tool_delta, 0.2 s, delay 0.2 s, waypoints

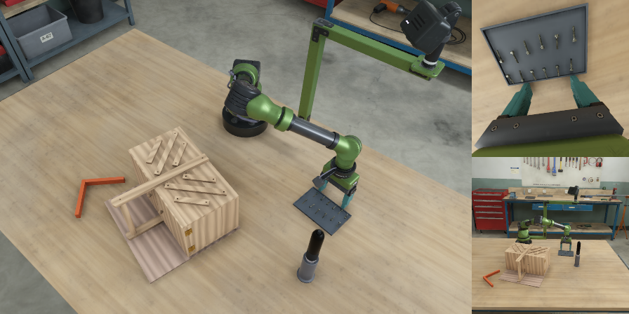R 298 970 680, 1 100 0, -68 0 73, 76. Camera 1745, 0 76 65, 100 0 0

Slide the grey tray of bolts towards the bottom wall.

R527505501499501502499
